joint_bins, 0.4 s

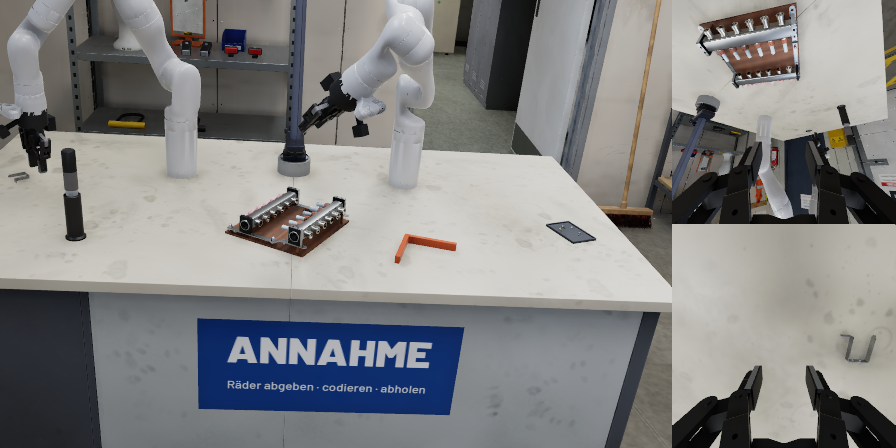R joints -49 31 20 114 -16 37 32, 241 -683 846, 0 0 -100, -73 -68 0, 49. L joints 16 48 13 46 -49 110 -62, 535 35 1085, -45 -54 -71, 76 -64 1, 49. Camera 2093 -18 1566, -90 7 -42, 4 100 7

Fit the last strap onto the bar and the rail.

92 144 129 104 123 138 158 146 128 128 128 128 128 128 128 146
